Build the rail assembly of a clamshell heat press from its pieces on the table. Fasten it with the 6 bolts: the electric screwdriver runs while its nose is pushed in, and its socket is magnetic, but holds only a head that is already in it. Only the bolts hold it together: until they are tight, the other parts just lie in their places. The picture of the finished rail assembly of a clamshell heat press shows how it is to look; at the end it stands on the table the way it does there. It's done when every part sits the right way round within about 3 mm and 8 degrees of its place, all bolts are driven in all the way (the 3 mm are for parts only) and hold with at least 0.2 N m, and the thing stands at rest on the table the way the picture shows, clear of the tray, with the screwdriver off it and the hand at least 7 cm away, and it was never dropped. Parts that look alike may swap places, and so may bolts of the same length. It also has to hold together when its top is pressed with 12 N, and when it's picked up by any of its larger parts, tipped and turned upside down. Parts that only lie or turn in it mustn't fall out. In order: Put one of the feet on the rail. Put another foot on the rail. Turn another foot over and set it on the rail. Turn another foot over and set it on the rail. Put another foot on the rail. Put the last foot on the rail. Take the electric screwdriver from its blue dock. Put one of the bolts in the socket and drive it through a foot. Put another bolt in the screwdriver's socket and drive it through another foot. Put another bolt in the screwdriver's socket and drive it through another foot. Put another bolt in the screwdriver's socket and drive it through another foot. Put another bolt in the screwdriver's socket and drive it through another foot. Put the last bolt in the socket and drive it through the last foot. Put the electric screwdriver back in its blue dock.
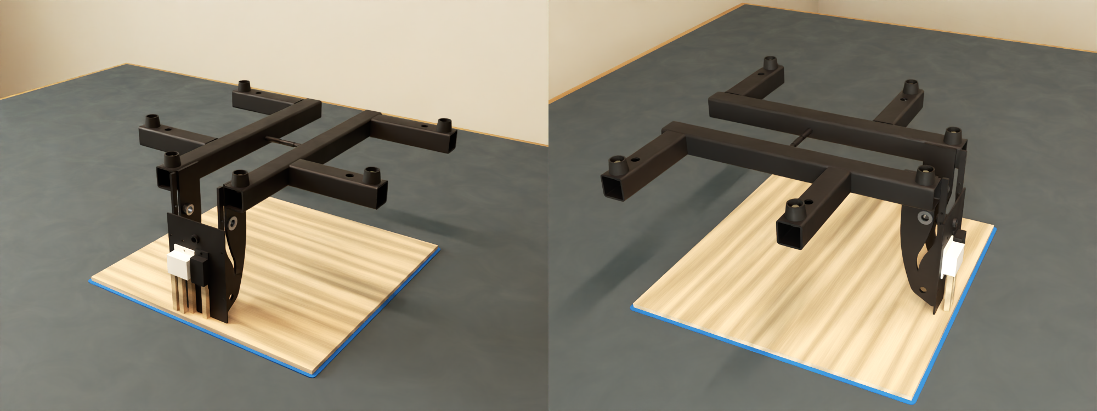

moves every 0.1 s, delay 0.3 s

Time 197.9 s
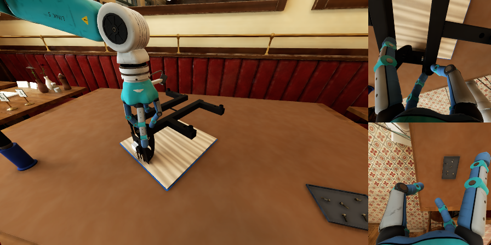C534 R594515255499600500585501553036t500475623i595500610m500525623r407500612e620428196 L470550323500600500598500520014t500513624i581500619m500485624r419500619e400476326 E528534

Li511500493m500492500r490500493
Li511500492r489500492
Li509500493r491500494
Lr494500495
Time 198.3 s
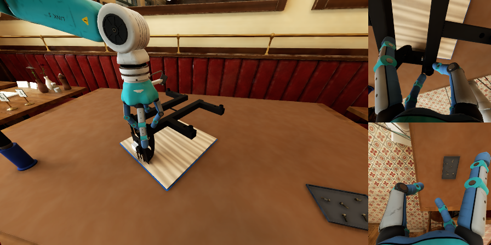C534 R594515255499600500585501553036t500475623i595500610m500525623r407500612e620428196 L470550322500600500598500520031t500522624i586500616m500477624r414500616e400477326 E528534

Li504500497r496500497
Lm500500499
Li501500499
hold
hold
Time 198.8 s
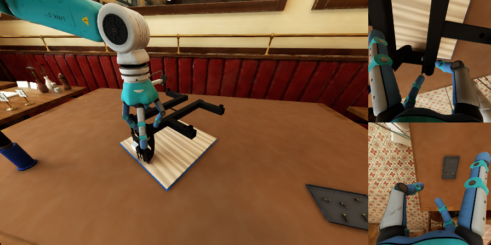C534 R594515255499600500585501553036t500475623i595500610m500525623r407500612e620428196 L470550322500600500598500520035t500524624i596500609m500475623r404500609e400477326 E528534

Li502500498
hold
hold
hold
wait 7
